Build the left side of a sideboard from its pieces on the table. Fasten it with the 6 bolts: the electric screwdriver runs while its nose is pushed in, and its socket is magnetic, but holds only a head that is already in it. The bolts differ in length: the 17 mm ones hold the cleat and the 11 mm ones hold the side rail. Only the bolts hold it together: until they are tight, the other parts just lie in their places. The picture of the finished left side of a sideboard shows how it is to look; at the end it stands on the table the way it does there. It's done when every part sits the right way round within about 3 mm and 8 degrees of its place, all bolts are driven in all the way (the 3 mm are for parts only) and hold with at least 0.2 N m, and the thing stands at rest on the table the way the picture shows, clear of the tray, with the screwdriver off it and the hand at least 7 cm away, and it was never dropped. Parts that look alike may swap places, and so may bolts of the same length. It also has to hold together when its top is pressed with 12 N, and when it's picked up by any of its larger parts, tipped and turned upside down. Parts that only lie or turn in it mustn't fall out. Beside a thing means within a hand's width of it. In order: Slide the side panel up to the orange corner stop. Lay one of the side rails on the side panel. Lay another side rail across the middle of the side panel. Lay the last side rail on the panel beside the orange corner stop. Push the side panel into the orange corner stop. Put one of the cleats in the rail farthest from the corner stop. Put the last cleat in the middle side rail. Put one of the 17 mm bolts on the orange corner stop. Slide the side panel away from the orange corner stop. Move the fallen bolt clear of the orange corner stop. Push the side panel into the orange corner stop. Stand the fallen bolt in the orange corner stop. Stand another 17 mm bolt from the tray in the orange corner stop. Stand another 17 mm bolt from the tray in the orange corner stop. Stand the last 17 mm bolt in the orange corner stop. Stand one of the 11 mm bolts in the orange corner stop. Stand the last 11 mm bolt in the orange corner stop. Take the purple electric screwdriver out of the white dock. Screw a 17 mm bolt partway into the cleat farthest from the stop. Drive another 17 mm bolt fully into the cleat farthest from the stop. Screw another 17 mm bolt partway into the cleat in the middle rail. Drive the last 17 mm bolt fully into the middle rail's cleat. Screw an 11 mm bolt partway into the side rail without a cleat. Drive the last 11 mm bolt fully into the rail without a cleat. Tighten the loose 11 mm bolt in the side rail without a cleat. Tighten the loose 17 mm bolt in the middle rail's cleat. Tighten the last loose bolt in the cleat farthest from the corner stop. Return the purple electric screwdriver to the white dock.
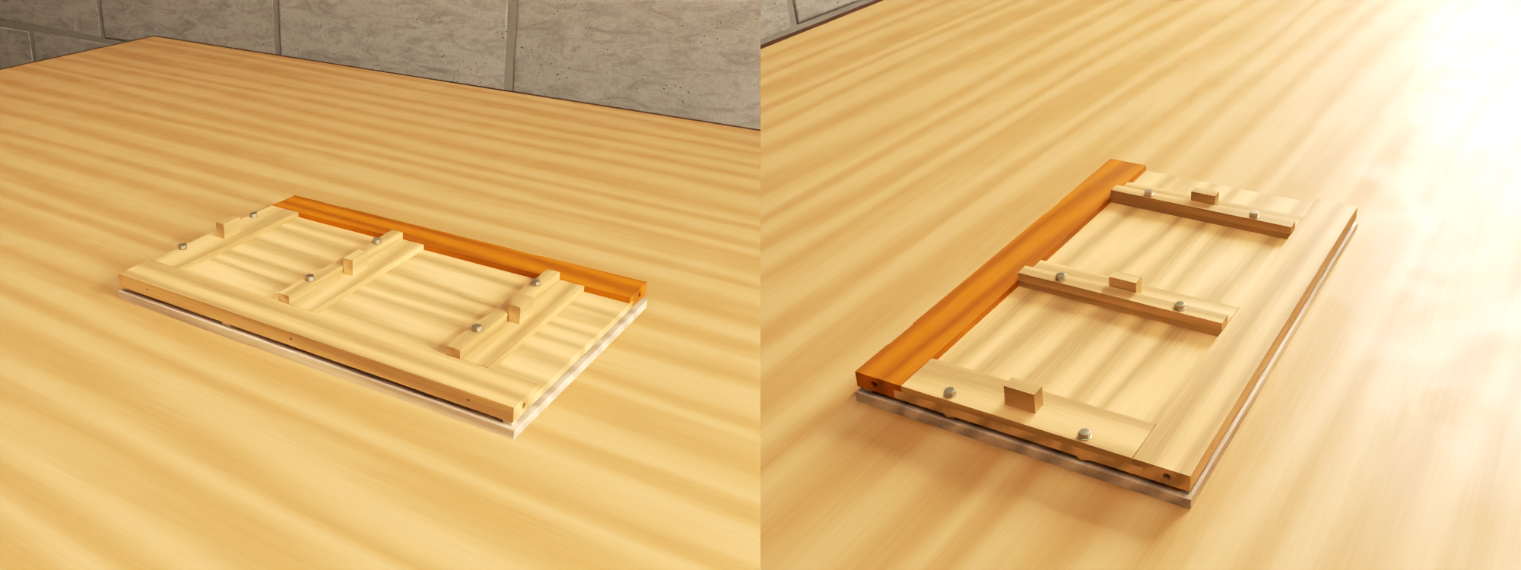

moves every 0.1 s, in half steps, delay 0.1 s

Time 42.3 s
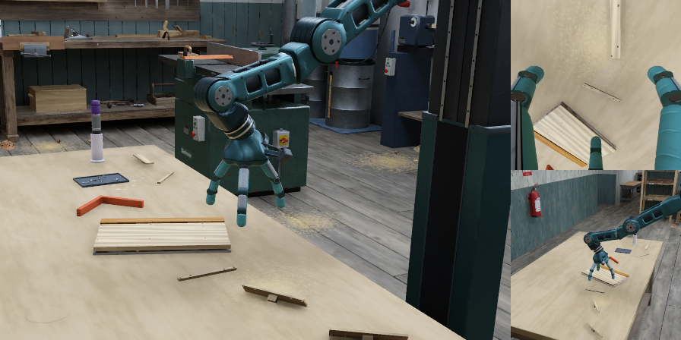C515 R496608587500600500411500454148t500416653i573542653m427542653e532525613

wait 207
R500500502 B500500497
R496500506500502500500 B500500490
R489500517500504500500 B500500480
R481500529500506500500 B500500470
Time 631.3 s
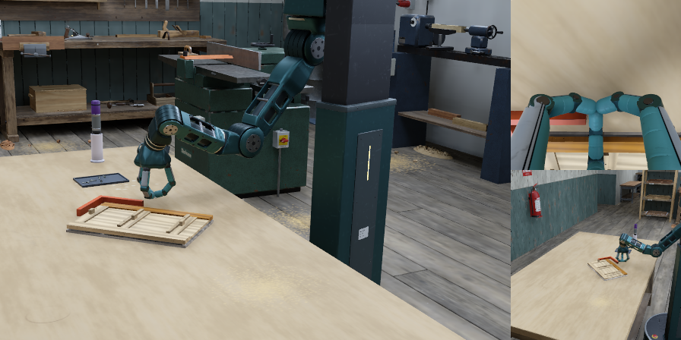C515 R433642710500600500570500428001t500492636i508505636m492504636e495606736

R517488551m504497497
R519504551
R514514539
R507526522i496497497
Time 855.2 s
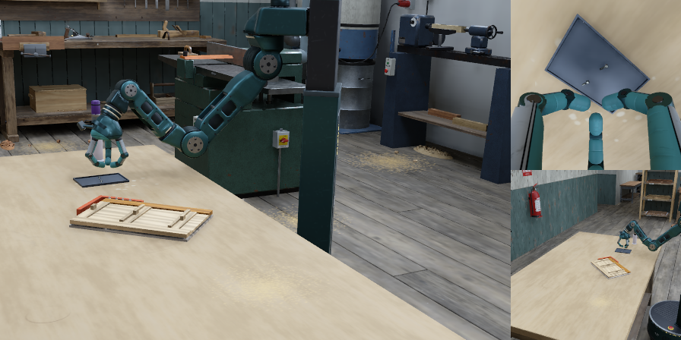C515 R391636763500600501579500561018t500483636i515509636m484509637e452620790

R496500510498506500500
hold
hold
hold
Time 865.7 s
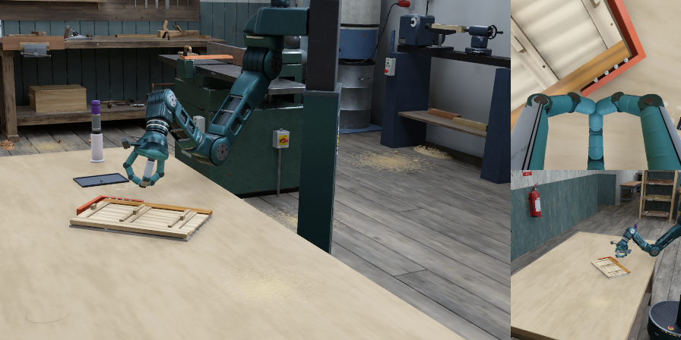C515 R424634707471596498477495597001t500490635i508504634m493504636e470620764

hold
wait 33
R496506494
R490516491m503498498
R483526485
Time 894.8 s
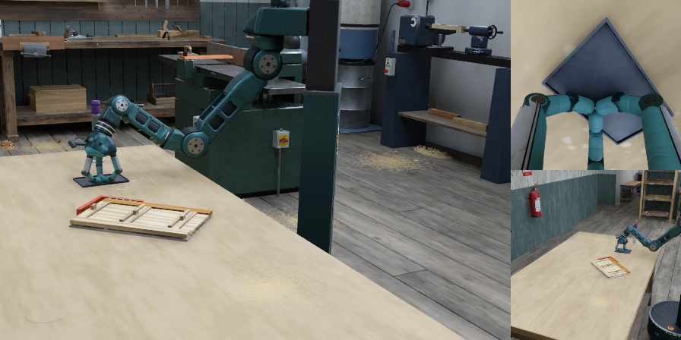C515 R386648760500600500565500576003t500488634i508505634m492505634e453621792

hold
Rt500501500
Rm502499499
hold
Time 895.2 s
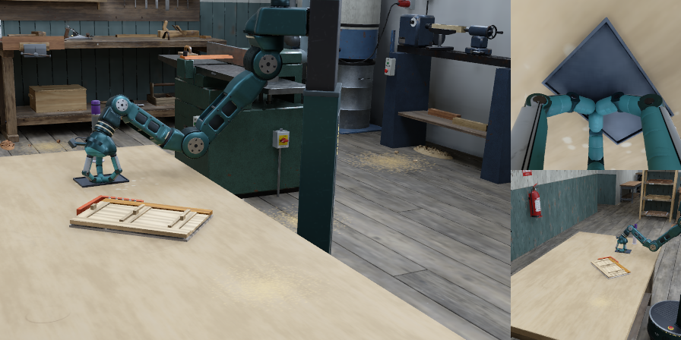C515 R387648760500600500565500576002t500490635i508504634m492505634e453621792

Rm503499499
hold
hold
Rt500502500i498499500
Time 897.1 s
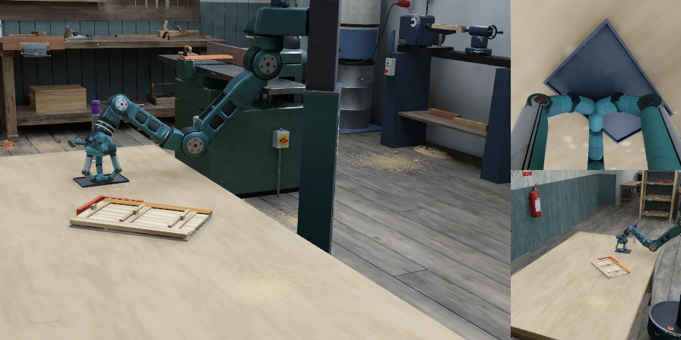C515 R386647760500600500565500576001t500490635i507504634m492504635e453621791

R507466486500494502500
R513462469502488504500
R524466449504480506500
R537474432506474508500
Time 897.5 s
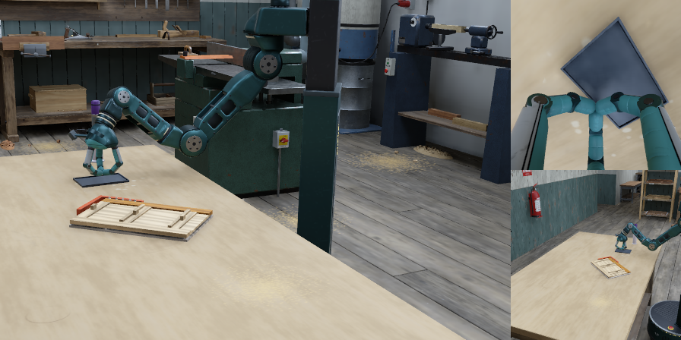C515 R388640755498600501560501580001t500490635i507504634m492504635e452619789

R546486420508470508500
R550494415506468510500
R554498415506466510500
R560498417506464510500
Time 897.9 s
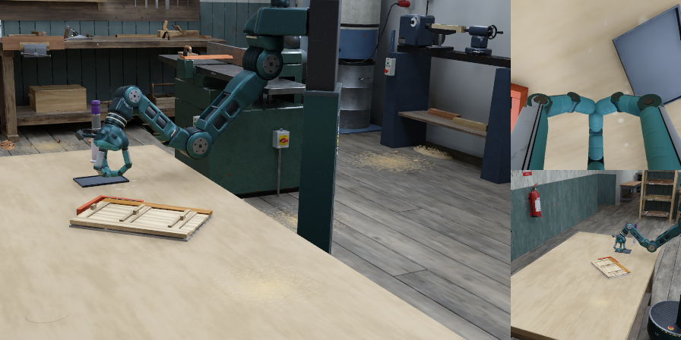C515 R398638739490599505541500591001t500490635i507504634m492504635e455619780

R564498419504464510500
R566496421505466512500
R568494425505466512500
R570492424502466510500
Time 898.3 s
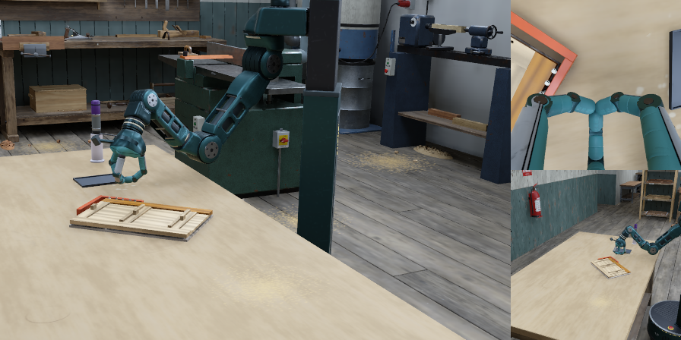C515 R411637722480598506517498598001t500490635i507504634m492504635e463620772

R569492433502468510500
R563490443502472510500
R552492457502478508500m504498497
R535494472500484504500i498500499
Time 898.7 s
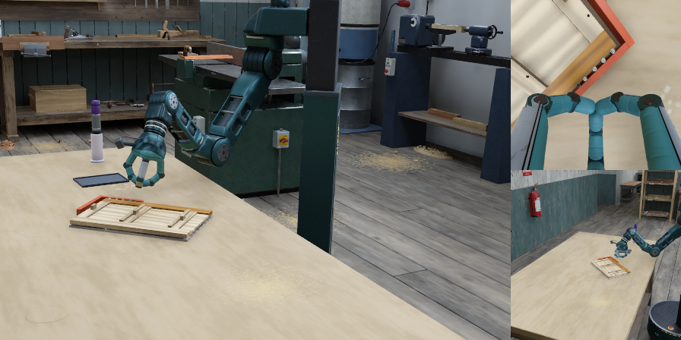C515 R425635709472596503495496600001t500490635i507504634m492504635e471621765

R519498485500490502500i498500499
Ri498500499
R502500498i498500499m505498497
Ri498500499
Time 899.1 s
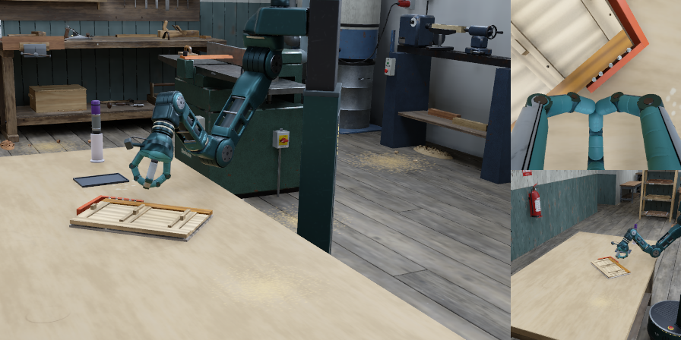C515 R428634706470595501489495599001t500490635i507504634m492504635e473621763

Ri498500499
Ri498500499
Ri498500499
Ri498500499
Ri498500499
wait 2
Ri498500500m504498496
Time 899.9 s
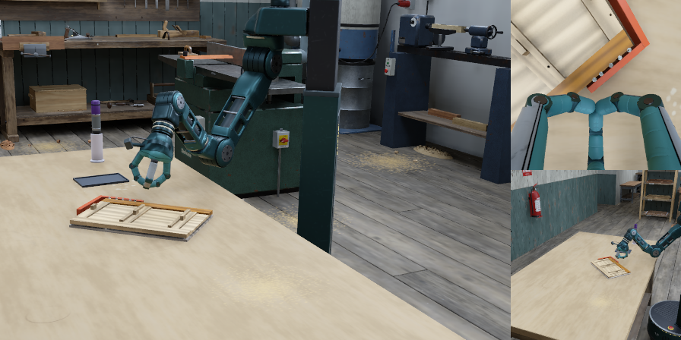C515 R428634706470596501490495599001t500490635i507504634m493504635e473621763

Ri498500500
hold
Ri498500499m505498496
Ri498500499
Ri498500499
Ri498500499
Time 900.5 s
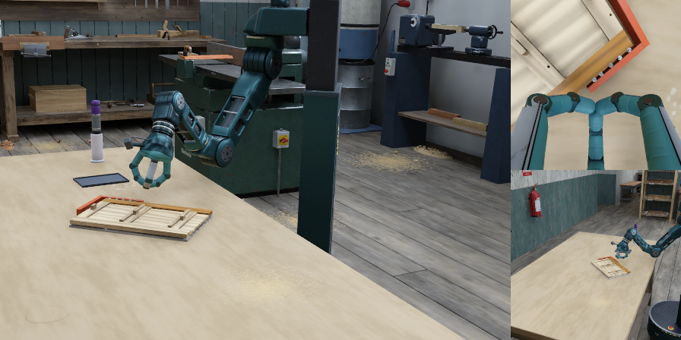C515 R428634706470596501490495599001t500490635i507504635m493504635e473621763

Ri498500500
Ri498500500
Ri498500500
Ri498500499
Ri498500499
hold
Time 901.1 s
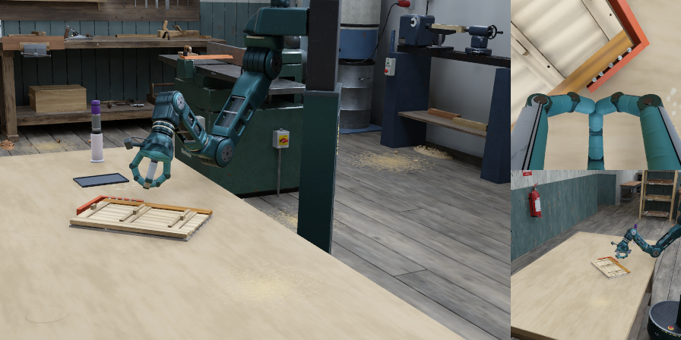C515 R428634706470596501490495599001t500490635i507504635m493504635e473621763

Ri498500500
Ri498500500
Ri498500500
Ri498500500
Ri498500500
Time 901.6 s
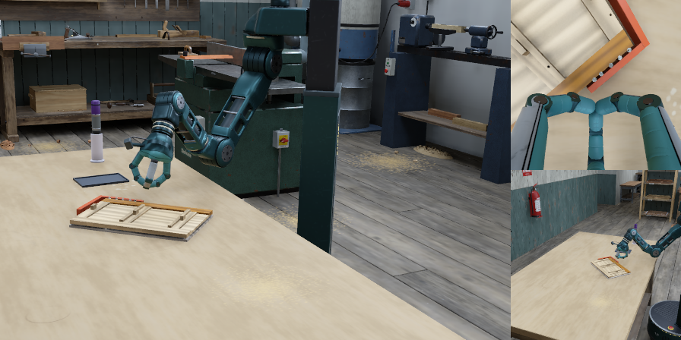C515 R428634706470596501490495599001t500490635i507504635m493504635e473621763

Ri498500500
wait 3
Ri498500500
Ri498500500
Ri498500500
Ri498500500
Ri498500500
R494506496i498500500
R488514493i498500500
R481524489i498500499m505497495
R477530485i498500499
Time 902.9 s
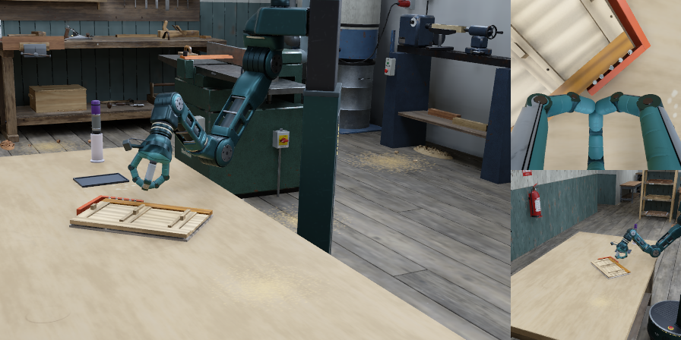C515 R427636705471596501490495599001t500490635i507504635m493504635e473621763

R483530489i498500499
R492526494i498500500
R498518498i498500500
R498510500i498500500
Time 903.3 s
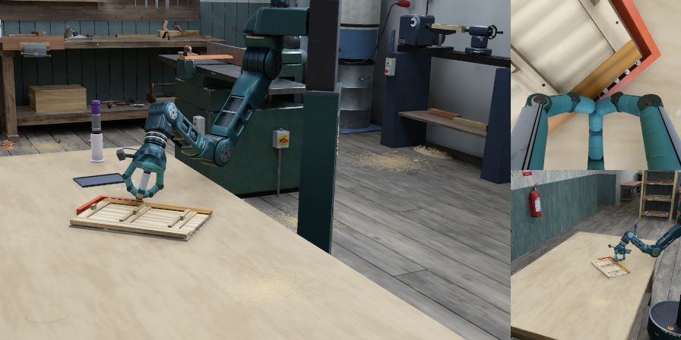C515 R424642703471596502490495599001t500490635i507504635m493504635e473621764

Ri498500500
R500502500t500502499i498499498
hold
hold
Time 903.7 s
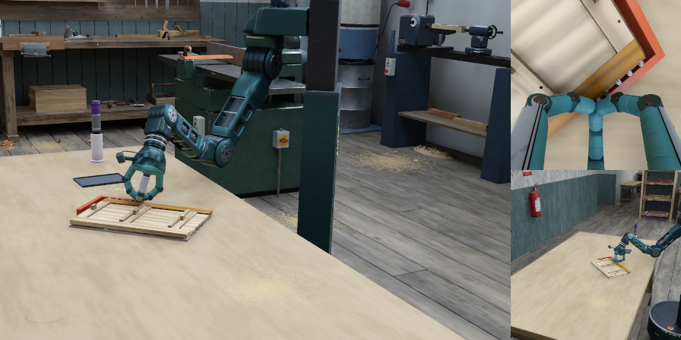C515 R423643702471596501490495599001t500490635i507504635m493504635e473621764

Ri498499499
hold
hold
hold
Rt500501499i499500500m502499498
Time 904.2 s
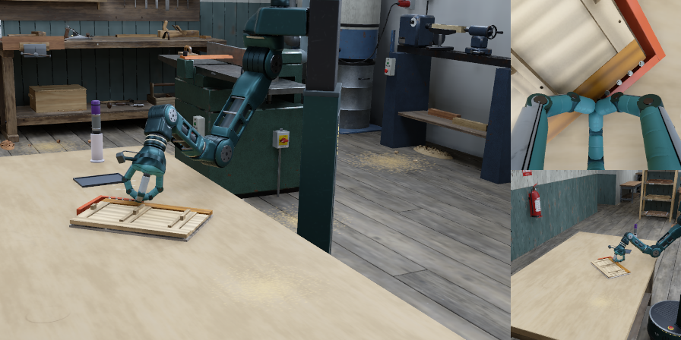C515 R423643702470596501490495599001t500490636i507504634m493504635e473621764

Rt500499500i501500500m499500500
hold
Rt500498500i502501500m498501500
Rt500497500i504502500m496502500
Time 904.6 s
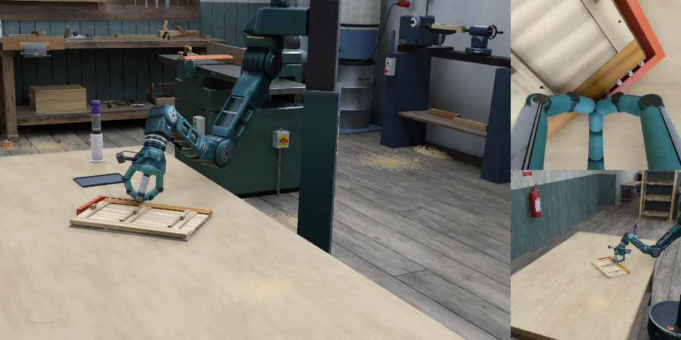C515 R423643702470596501490495599003t500489636i508504634m492505635e473621764

Ri504502501m496502501
Rt500498501i503502502
Ri502501502m498501502
hold
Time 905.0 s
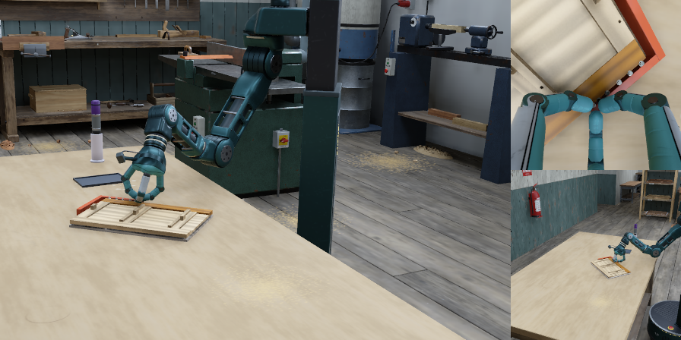C515 R423643702470596501490495599010t500486636i511507635m489506635e473621764

Rm498501502
R500496502m498501502
R502490502
R508478508t500498500i502501500m497502501
R519466513t500500499i501500500m500500499
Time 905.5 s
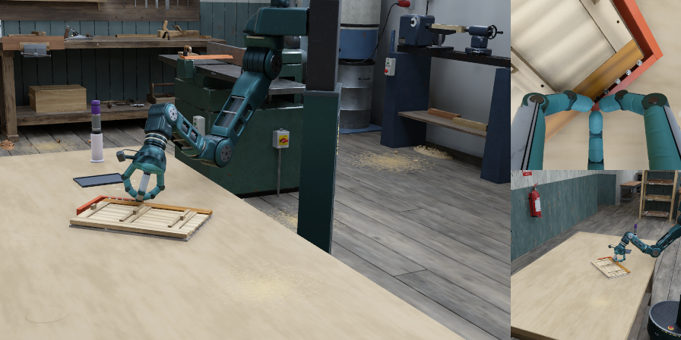C515 R424642703471596501490495599012t500485637i512507636m487507637e473621764

R521464517t500498500i503501500m498501499
R519470515t500498500
R512482509
R506492504
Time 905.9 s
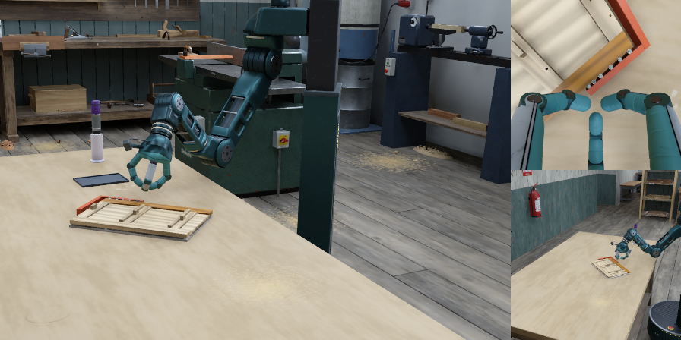C515 R428635706470595501489496599017t500483636i514508636m485508636e473621764

hold
hold
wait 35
Rt500496504i504502504m496502504
Rt500482513i518510514m482510514
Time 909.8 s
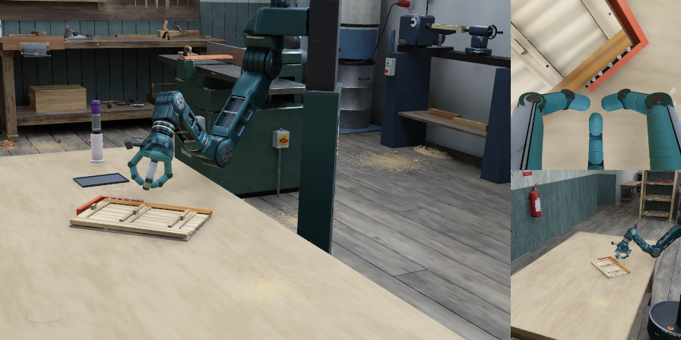C515 R428635706470596501490495599018t500483637i515509636m485509636e473621763

Rt500456518i539523518m461523518
Rt500446512i549528512m451528512
Rt500456503i542524502m459524502
Rt500473497i524514497m476514497
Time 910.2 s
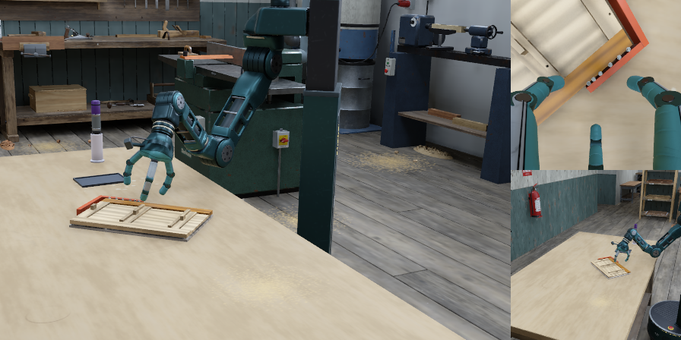C515 R428635706470596501490495599115t500434655i557533656m443533655e473621763

hold
hold
hold
hold
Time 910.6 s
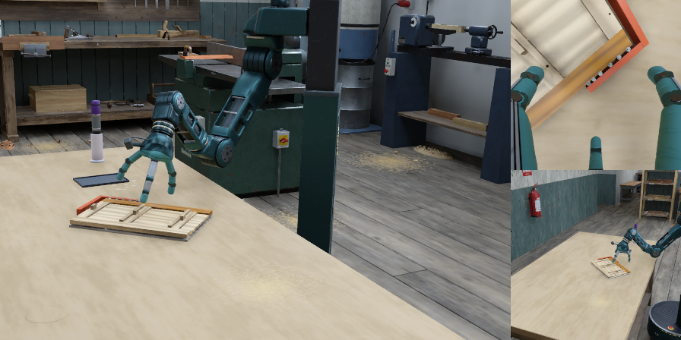C515 R428635706470596501490495599148t500416652i573542652m427542652e473621763

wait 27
R500498500t500501500i499500500m501499500
R496490502500502500500
R488478507500504500500t500504500i497498500m503498500
R477460513500506498500t500504501i496498501m504498501
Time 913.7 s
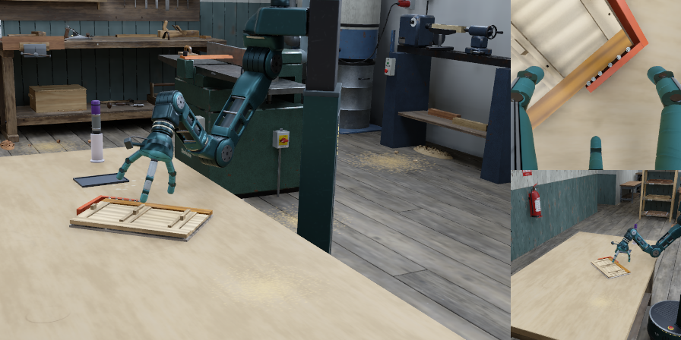C515 R428634706471596502490495599148t500416652i572542652m428541652e473621763

R465444522500510496500t500510503i488493504m512493504
R451438530498516496500t500519504i476486505m524486505
R438442541498520496500t500520503i474485504m526485504
R428456552498522494500t500522501i471483500m529483500
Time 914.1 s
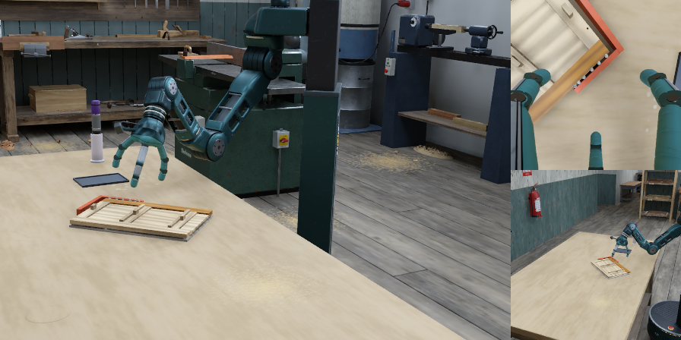C515 R421623710473596503497496600125t500428655i561535656m440535656e466615761

R423470560498524494500t500515499i480489497m520489497
R423478566498524494500t500515497i484490495m516490495
R425474572498526494500t500482496i507504496m493504496
R430470574498526494500t500484497
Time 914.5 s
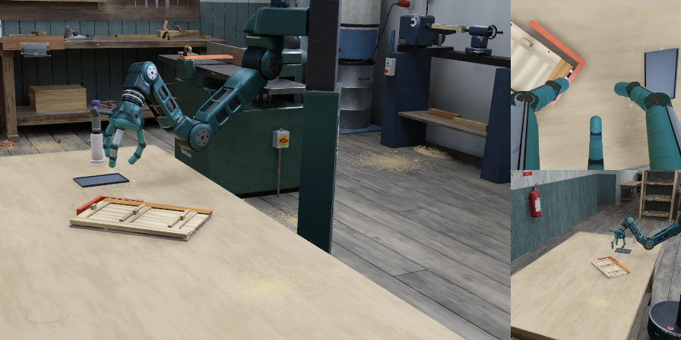C515 R406616722477597505514498599064t500451655i531518655m469518655e455608765

R434464573498524494500t500509498i505503499m495503499
R438462575498524494500t500516500i503502500m497502500
R440460581498524496500t500514500
R444462583498524496500i502501500m498501500
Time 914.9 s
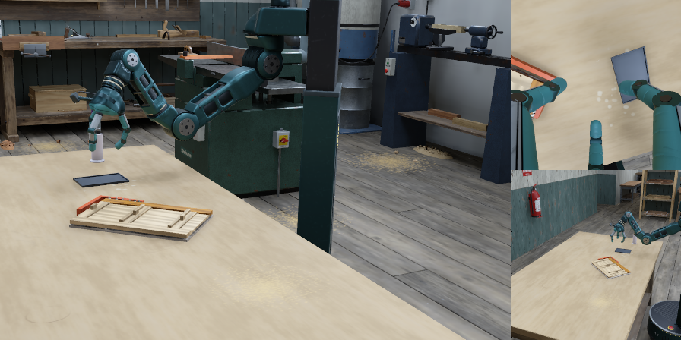C515 R391609738483598507532499595075t500451653i538522652m462522652e444601773

R448462585498524496500
R452462586496524496500
R454462588496524496500
R459464594496524496500
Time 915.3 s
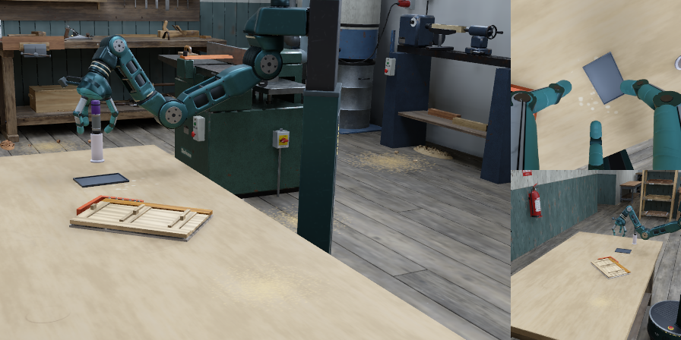C515 R380601756488599507548500588076t500454653i540523653m460523653e435594782

R463466596498524496500
R469470598498524496500
R473470599496526496500
R477472601496524496500
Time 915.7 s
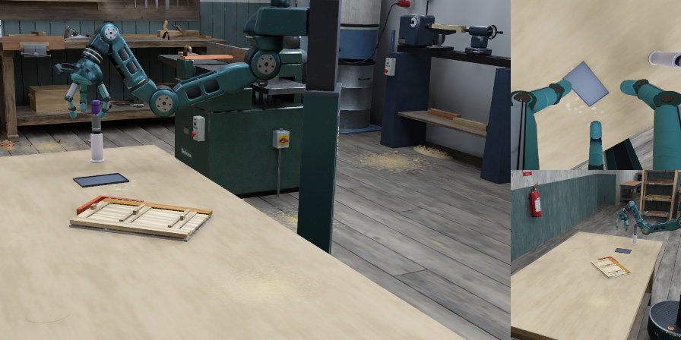C515 R372594776492600506562500578076t500454653i540523653m460523652e429587794

R481472601496524496500
R487474603496524496500
R493476604496524496500
R497480604496524496500
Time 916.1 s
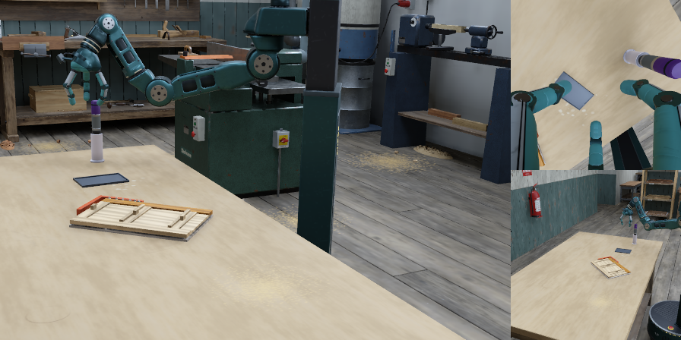C515 R369588797496600504575500566076t500454653i540523653m460523652e425582807

R499486604496524498500
R503490596498522498500
R504494580498518498500
R505498558498514498500
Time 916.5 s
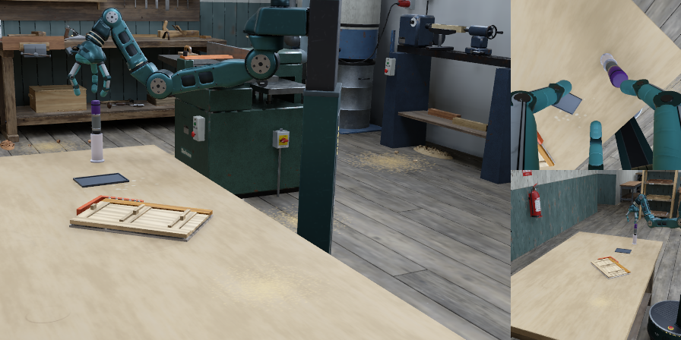C515 R368585818499600501585501552076t500454653i540523653m460523652e425578821

R504502536500510498500
R503502516500504500500
hold
R500500500
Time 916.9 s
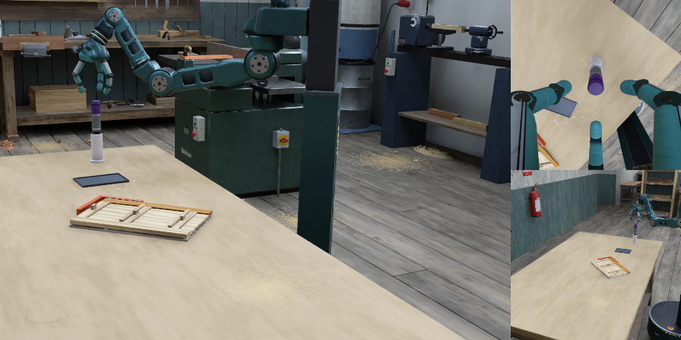C515 R369585827500600500589500545076t500454653i540523653m460523652e426578826

R500500500
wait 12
R500506500
R500516500t500501500i499499500m501499500
R498534500
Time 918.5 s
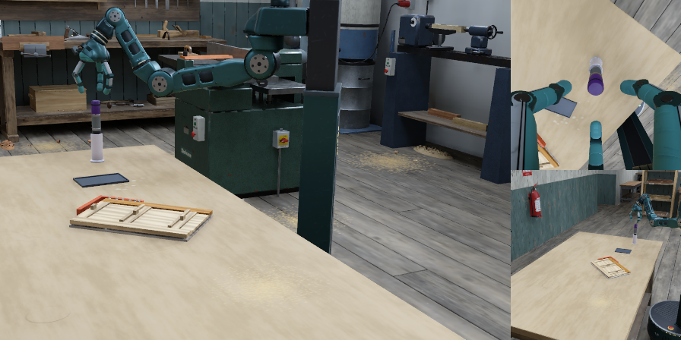C515 R369585827500600500589500546076t500454653i540523653m460523652e426578826

R496550500t500502500
R496564500i498499500m502499500
R498568498t500507498i492495498m508495498
R500570500t500515496i482490495m518490495
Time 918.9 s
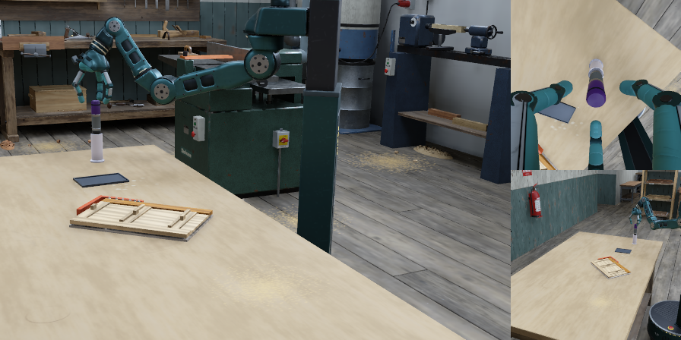C515 R369595827500600500589500546073t500455653i539523653m461523653e428586826

R502570500t500522494i474485491m526485491
R502564502t500520494i477486491m523487491
R502554500t500495503i507504504m493504504
R502544500i515509507m485509507
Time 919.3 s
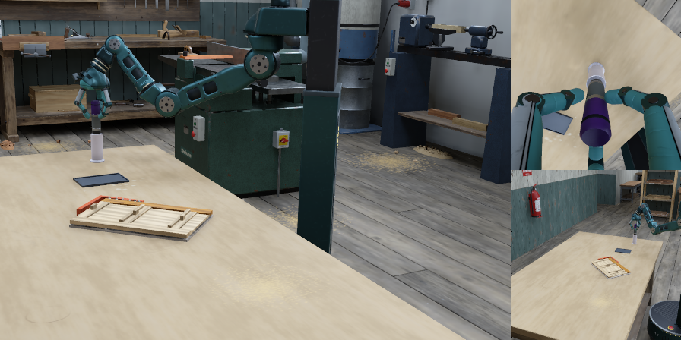C515 R369609827500600500589500546025t500476647i517510646m483510646e432596825

R500546500t500487506i517510508m483510508
R496524500t500496502i506504503m494503503
R500512500t500501500i500500501m500500501
Rt500502499i497498499m503499499
